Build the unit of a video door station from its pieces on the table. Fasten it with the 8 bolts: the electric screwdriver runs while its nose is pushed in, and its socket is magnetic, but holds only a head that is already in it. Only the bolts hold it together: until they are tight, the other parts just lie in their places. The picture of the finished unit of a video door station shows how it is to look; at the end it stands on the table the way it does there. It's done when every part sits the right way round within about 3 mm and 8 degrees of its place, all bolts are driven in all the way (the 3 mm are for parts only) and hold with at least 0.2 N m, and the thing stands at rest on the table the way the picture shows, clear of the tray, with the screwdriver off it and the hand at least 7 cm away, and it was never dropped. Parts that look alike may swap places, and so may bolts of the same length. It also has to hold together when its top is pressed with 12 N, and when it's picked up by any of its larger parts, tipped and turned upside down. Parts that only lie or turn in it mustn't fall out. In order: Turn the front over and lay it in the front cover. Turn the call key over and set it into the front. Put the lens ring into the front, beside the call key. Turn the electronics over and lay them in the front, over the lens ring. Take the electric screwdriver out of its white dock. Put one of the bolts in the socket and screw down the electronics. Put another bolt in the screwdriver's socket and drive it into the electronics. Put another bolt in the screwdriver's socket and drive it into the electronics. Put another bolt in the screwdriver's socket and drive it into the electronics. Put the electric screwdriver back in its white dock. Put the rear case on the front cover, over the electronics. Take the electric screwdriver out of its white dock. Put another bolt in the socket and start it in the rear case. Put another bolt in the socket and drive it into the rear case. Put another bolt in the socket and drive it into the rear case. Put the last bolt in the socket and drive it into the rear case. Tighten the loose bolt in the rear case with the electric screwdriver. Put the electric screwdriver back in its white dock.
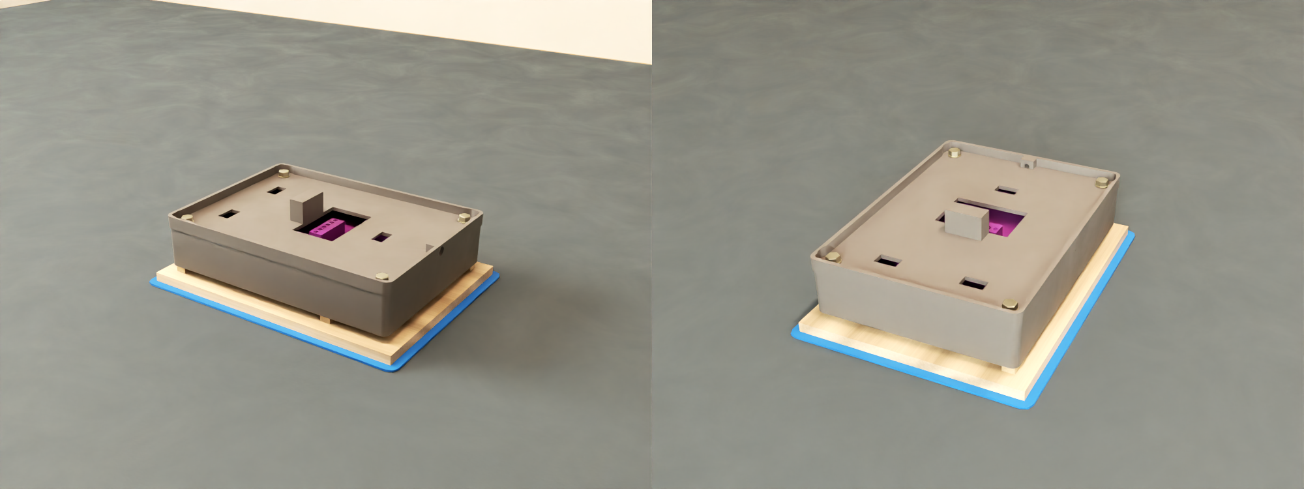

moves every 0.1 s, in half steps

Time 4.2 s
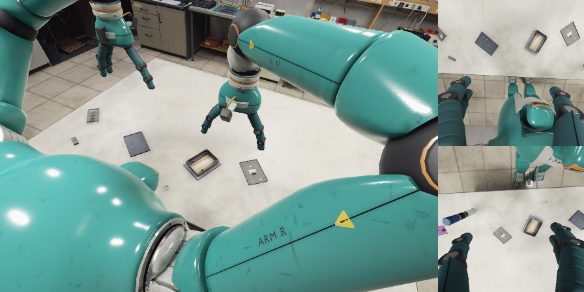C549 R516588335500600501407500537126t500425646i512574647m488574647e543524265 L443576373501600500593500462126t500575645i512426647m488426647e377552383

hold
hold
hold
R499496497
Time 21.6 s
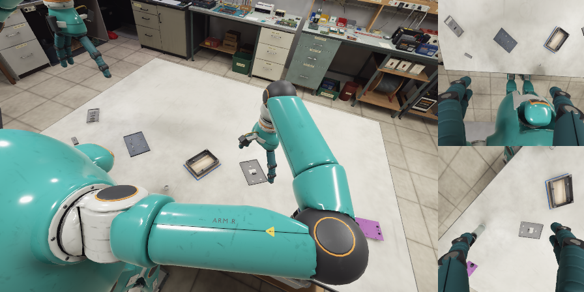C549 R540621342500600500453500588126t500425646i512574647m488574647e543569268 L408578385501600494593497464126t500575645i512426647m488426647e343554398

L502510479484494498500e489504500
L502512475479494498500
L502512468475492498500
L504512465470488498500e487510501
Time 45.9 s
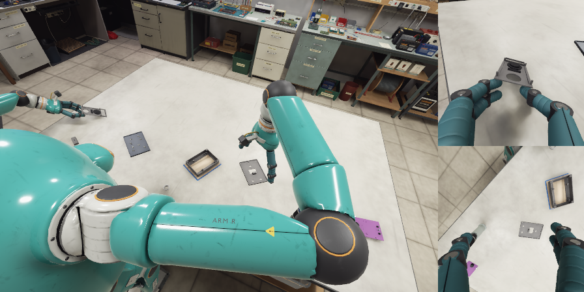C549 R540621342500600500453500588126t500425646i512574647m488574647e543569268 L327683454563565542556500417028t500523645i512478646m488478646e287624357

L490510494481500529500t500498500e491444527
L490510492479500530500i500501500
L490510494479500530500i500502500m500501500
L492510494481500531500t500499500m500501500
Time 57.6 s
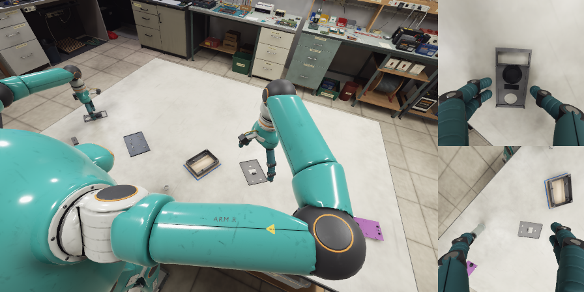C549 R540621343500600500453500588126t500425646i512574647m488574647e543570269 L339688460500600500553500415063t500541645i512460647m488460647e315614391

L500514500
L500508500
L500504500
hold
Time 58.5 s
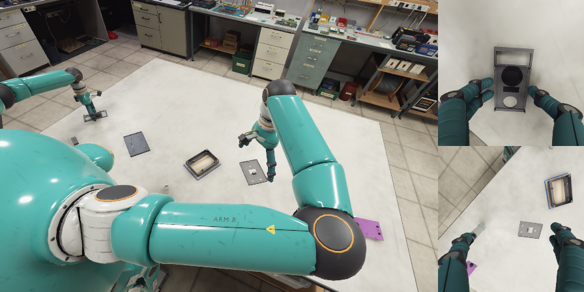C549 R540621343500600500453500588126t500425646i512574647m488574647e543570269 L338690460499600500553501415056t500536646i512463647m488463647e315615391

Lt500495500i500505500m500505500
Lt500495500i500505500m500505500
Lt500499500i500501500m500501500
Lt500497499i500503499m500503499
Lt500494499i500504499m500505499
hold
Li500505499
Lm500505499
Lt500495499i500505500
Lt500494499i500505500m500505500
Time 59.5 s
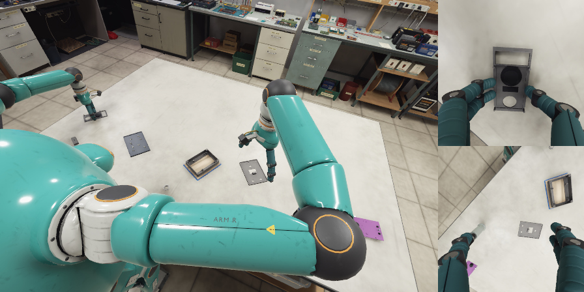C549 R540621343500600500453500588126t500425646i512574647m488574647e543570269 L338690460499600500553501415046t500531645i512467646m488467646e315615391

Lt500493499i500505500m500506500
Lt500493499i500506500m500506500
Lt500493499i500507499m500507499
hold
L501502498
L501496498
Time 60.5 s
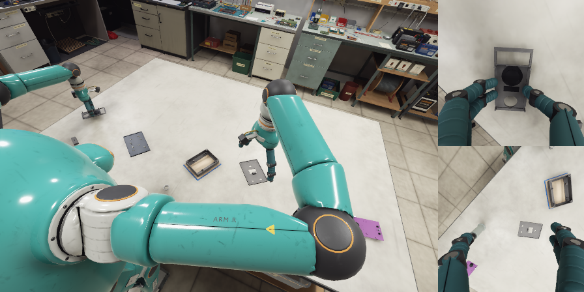C549 R540621343500600500453500588126t500425646i512574647m488574647e543570269 L338683460499600500553501415040t500527645i512471646m488470646e313612391

L498446499
L500446500
L500452500
L500462500t500493498i500507499m500507499
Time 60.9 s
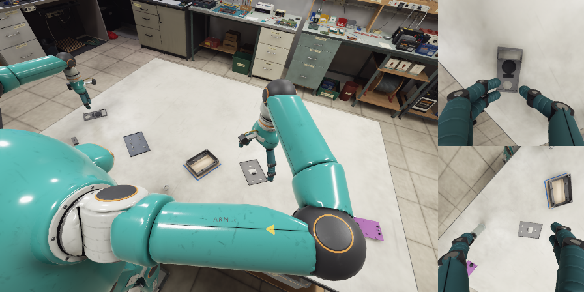C549 R540621343500600500453500588126t500425646i512574647m488574647e543570269 L338672459499600500553501415029t500522644i512475645m488475645e311607391

L500472500t500495499i500505500m500505500
R500500500 L500504500t500496500i500505500m500505500
Lt500496500i500504500m500504500
Lt500496500i500504500m500504500
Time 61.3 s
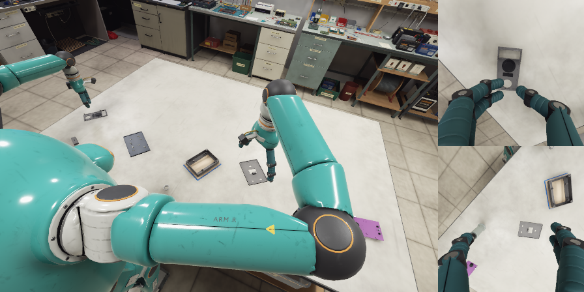C549 R540621343500600500453500588126t500425646i512574647m488574647e543570269 L338671459499600500553500415018t500516643i512481645m488481645e311606391

Lt500496499i500504499m500504499
Lt500496499i500504499m500504499
Li500504500m500504500
Lt500498500m500503500
Lt500498500i500502500
Lt500497500i500502500m500502500
Li500502500m500502500
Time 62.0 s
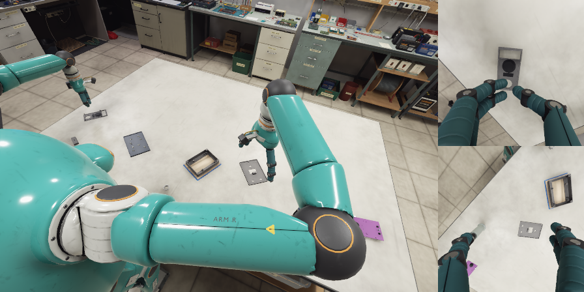C549 R540621343500600500453500588126t500425646i512574647m488574647e543570269 L338671459499600500553500415006t500510642i512487645m488487645e311606391

Lt500498500i500503500m500503500
Lt500498500
Lt500498500i500503500m500503500
Lt500498500
Lt500498500i500502500m500502500
Lt500497500i500502500m500502500
Li500502500m500502500
Li500503499m500503499
Lt500498499i500503499
Lm500503500
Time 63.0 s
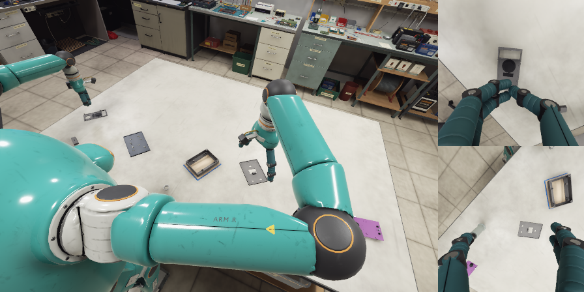C549 R540621343500600500453500588126t500425646i512574647m488574647e543570269 L338671459499600500553500415000t500504642i512494644m488494645e311606391

Lt500498500m500502500
hold
Lt500498500i500502500
Lt500497499m500502499
hold
Li500503499m500503499
hold
hold
hold
Lt500497499
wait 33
L499506502t500502500i500499500m500499500
L498514504500502500500t500517503i500484502m500484502
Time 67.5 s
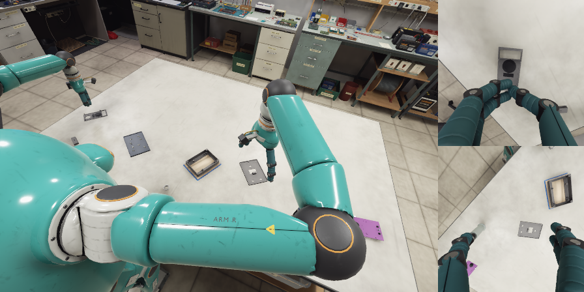C549 R540621343500600500453500588126t500425646i512574647m488574647e543570269 L338672460499600500552500415000t500505643i512493645m488493645e311606391

L500522506500504500500t500532503i500470502m500470502
L499530508500504500500t500533502i500471502m500471502
L500532506501504498500i500479500m500479500
L498532506501504498500
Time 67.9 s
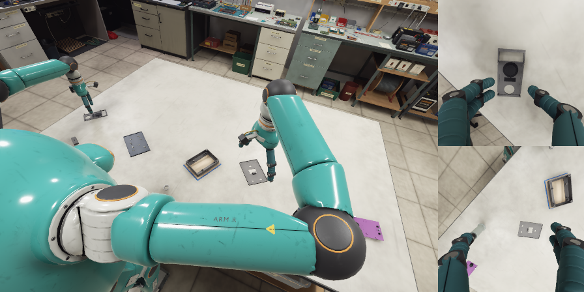C549 R540621343500600500453500588126t500425646i512574647m488574647e543570269 L338678461500600500550500413059t500539646i512463647m488463647e313609391

L497526503
L499518502
L499510502
hold
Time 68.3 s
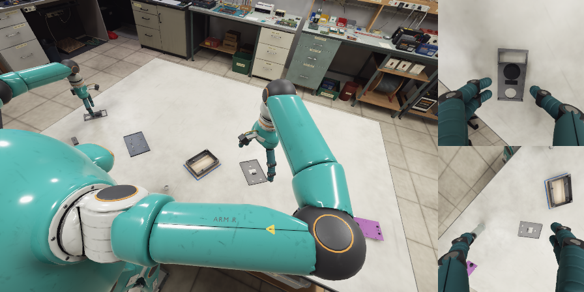C549 R540621343500600500453500588126t500425646i512574647m488574647e543570269 L338682462500600500549500413063t500541646i512460647m488460647e315611392

hold
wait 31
L500502500
L500510500
L501518498
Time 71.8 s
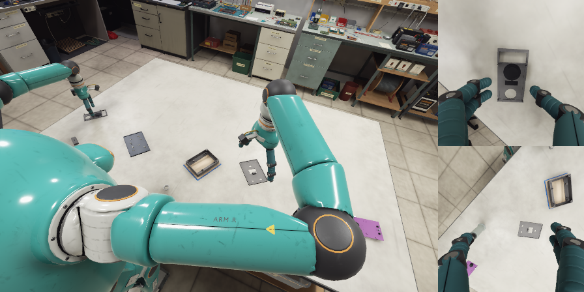C549 R540621343500600500453500588126t500425646i512574647m488574647e543570269 L338683462500600500549500413063t500541646i512460647m488460647e315612392

L500526500
L500528500
L500526500
L500518500
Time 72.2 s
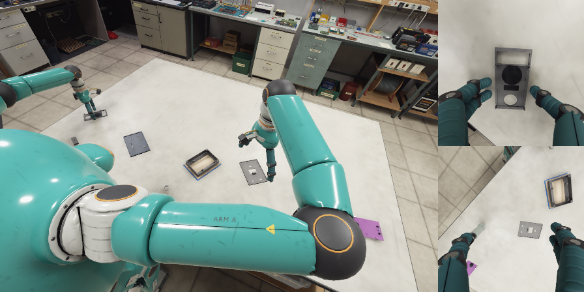C549 R540621343500600500453500588126t500425646i512574647m488574647e543570269 L338689462500600500549500413063t500541646i512460647m488460647e316615392

L500512500
L500508500
hold
hold
Lt500495500i500505500m500505500
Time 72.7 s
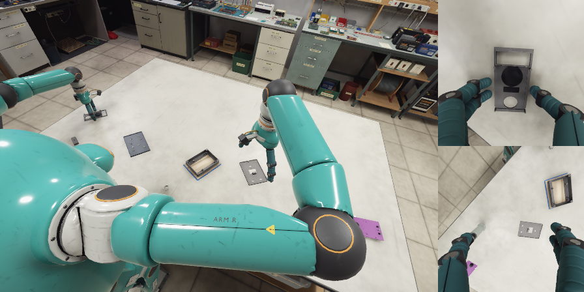C549 R540621343500600500453500588126t500425646i512574647m488574647e543570269 L338690462500600500549500413063t500540646i512460647m488460647e317615392

hold
Lt500495500i500505500m500505500
Lt500495500i500505500m500505500
Lt500495500i500505500m500505500
Lt500500499i500501500m500501500
Lt500497499i500502500m500502500
Lt500494498i500504499m500504499
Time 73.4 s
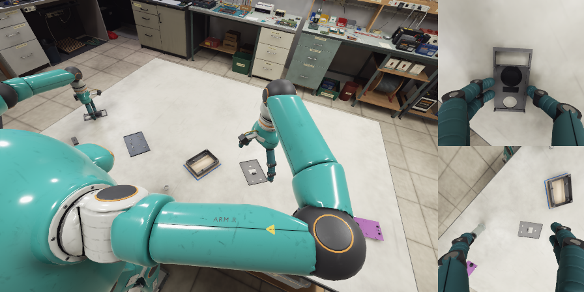C549 R540621343500600500453500588126t500425646i512574647m488574647e543570269 L338690462500600500549500413051t500534645i512465647m488465647e317615392

Lt500494499
Li500505499m500505499
Lt500495500
hold
Lt500495500i500505500m500505500
Lt500494499i500506500m500506500
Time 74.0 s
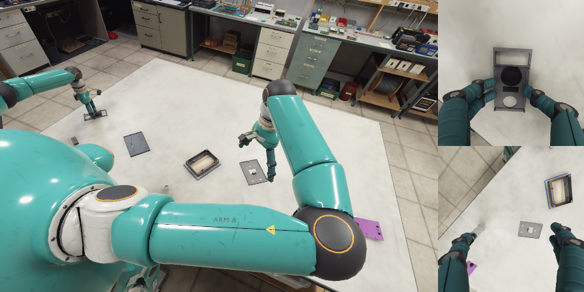C549 R540621343500600500453500588126t500425646i512574647m488574647e543570269 L338690462500600500549500413041t500527645i512469646m488469646e317615392

Lt500493499i500507500m500507500
Li500507499
hold
Lm500506499
hold
hold
hold
hold
hold
hold
Lt500493498
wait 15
L501504498
L501502498
L501494498
L501484498
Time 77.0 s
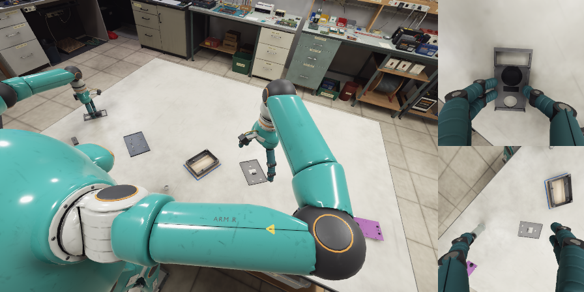C549 R540621343500600500453500588126t500425646i512574647m488574647e543570269 L338689461500600500549500413040t500528645i512470646m488470646e316615391

L500470500
L500458500
L499450502
L500448500
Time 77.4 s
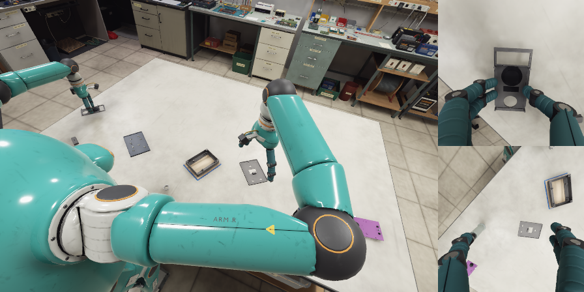C549 R540621343500600500453500588126t500425646i512574647m488574647e543570269 L338679462500600500549500413040t500528645i512470646m488470646e314611391

L498448499497500501500
L500454500
L500462500
L500474500
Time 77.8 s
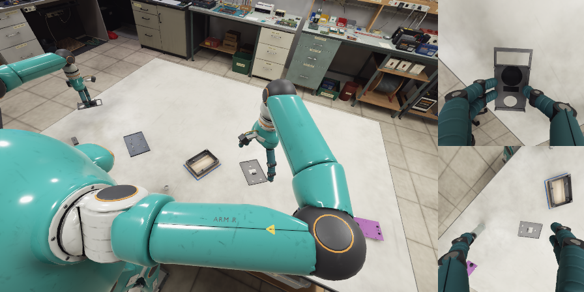C549 R540621343500600500453500588126t500425646i512574647m488574647e543570269 L338670461500600500549500413040t500528645i512470646m488470646e312607392

L500484500
hold
hold
hold
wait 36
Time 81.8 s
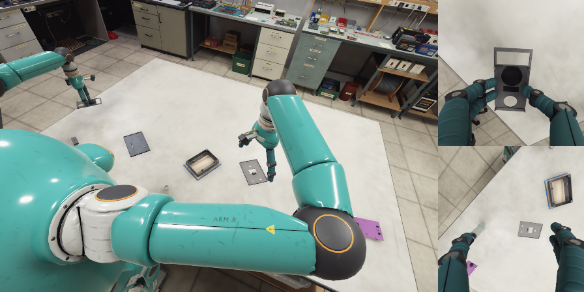C549 R540621343500600500453500588126t500425646i512574647m488574647e543570269 L338668461500600499549500413040t500528645i512470646m488470646e312606392

B500497500
B500491500
B500484500
L503496499502500501500 B501477500
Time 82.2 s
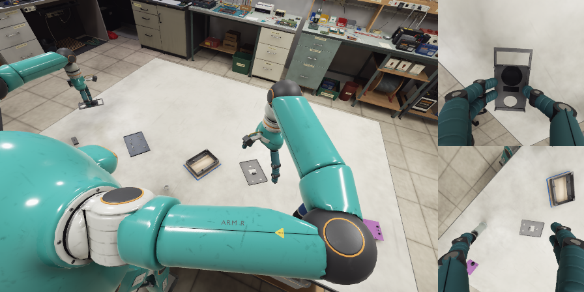C549 R544621342501600500453500588126t500425646i512574647m488574647e546570268 L342669460500600499549499413040t500528645i512470646m488470646e316606390

L503498499 B501471500
B501468500
B501467500
B501468500
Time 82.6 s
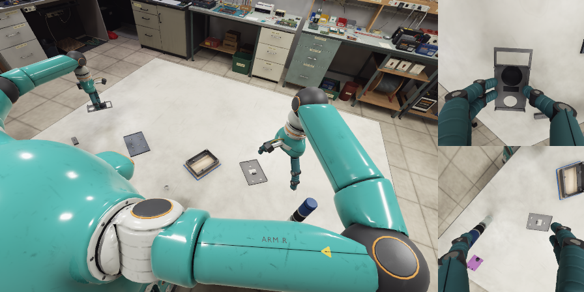C549 R557621337500600500453500588126t500425646i512574647m488574647e559570263 L355668455500600500549500413040t500528645i512470646m488470646e328606386

B501471500
B500475500
B500480500
B500487500
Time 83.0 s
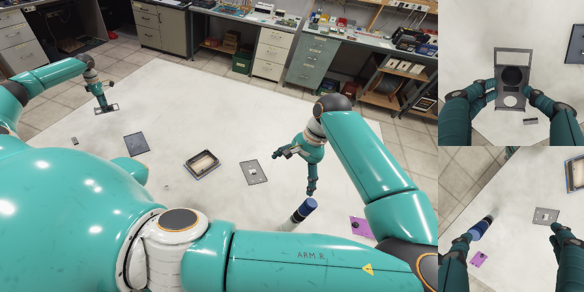C549 R567621333500600500453500588126t500425646i512574647m488574647e569570259 L365668451499600500549500413040t500528645i512470646m488470646e338606382

hold
hold
hold
hold
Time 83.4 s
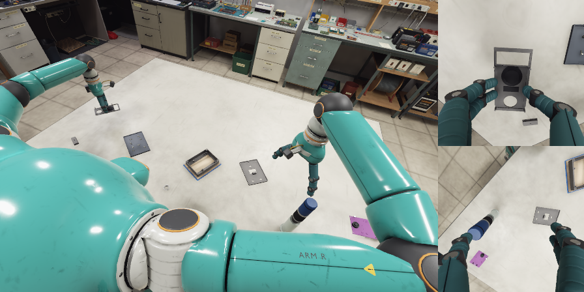C549 R567621333500600500453500588126t500425646i512574647m488574647e570570258 L365669451500600500549500413040t500528645i512470646m488470646e340606381

hold
hold
hold
hold
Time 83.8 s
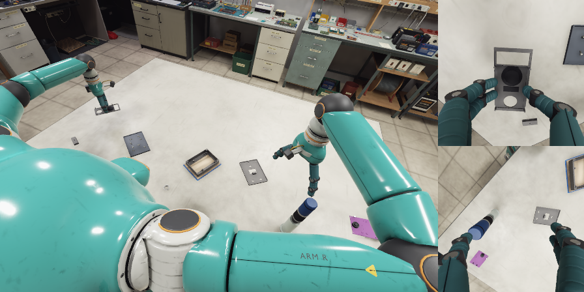C549 R567621333500600500453500588126t500425646i512574647m488574647e570570258 L365668451500600500549500413040t500528645i512470646m488470646e340606381

hold
hold
hold
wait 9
L508500497500504500500
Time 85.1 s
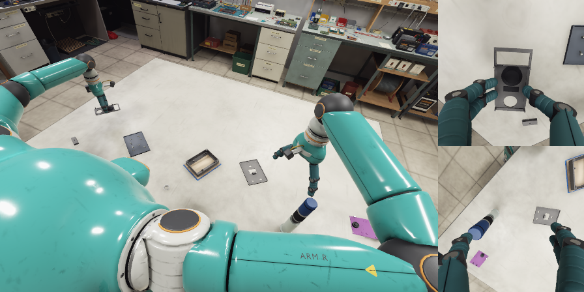C549 R567621333500600500453500588126t500425646i512574647m488574647e570570258 L365668451500600500549500413040t500528645i512470646m488470646e340606381

L519500491500512500500
L536502482500524500500
L552502474500534500500
L570504468500542500500
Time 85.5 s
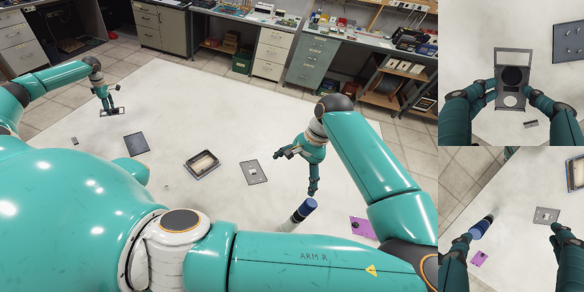C549 R567621333500600500453500588126t500425646i512574647m488574647e570570258 L374669447499600500530500405040t500528645i512470646m488470646e339607381

L580506464500548500500
L583506461498552499500
L583504461498554499500
L583502461500552500500
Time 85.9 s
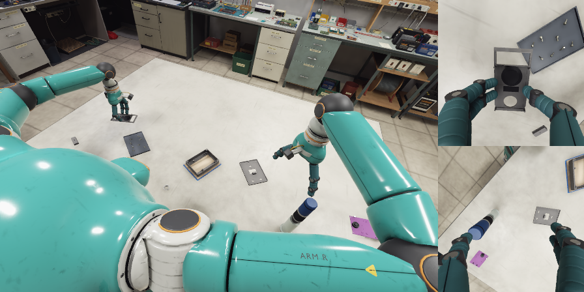C549 R567621333500600500453500588126t500425646i512574647m488574647e570570258 L392670438499600500491500400040t500528645i512470646m488470646e343609382

L584504459500552500500
L584504459498554499500
L584504459498554499500e539506516
L583506461500552500500
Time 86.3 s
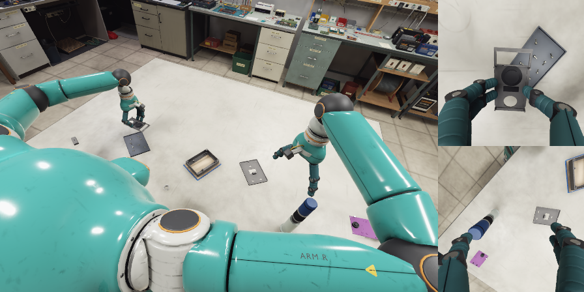C549 R567621333500600500453500588126t500425646i512574647m488574647e570570258 L411671430499600500453500412040t500528645i512470646m488470646e350611385

L583504463500552500500
L583506461498552499500
L583504461498552499500
L583504461500552500500
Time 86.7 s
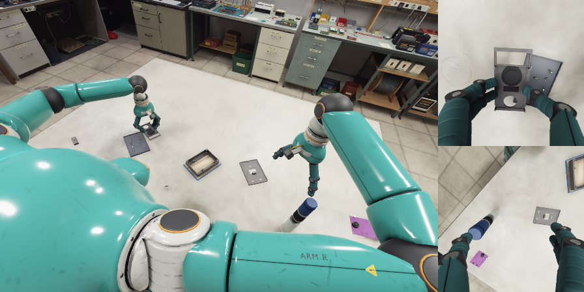C549 R567621333500600500453500588126t500425646i512574647m488574647e570570259 L429672421499600500422499437040t500528645i512470646m488470646e361614388

L583504461500552500500
L584504459500554500500
L582504460501552498500
L582504460501552498500
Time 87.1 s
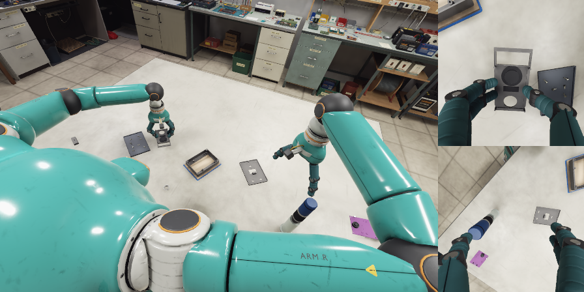C549 R567621333500600500453500588126t500425646i512574647m488574647e570570259 L447673413500600500404500473040t500528645i512470646m488470646e374615390

L583504461500552500500
L586506460500552500500e575494501
L583506461500552500500
L583504461501554498500
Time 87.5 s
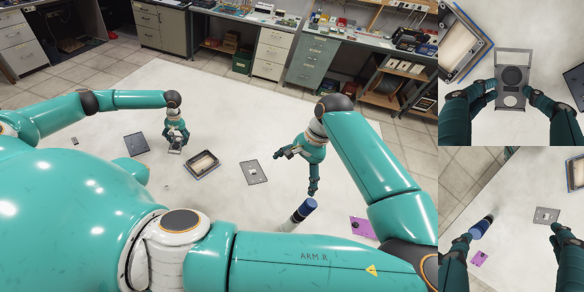C549 R567621333500600500453500588126t500425646i512574647m488574647e570570259 L466674404499600500401499513040t500528645i512470646m488470646e391615390

L584504459499552497500
L584504459500552500500
L583504461500554500500
L581506462501552498500
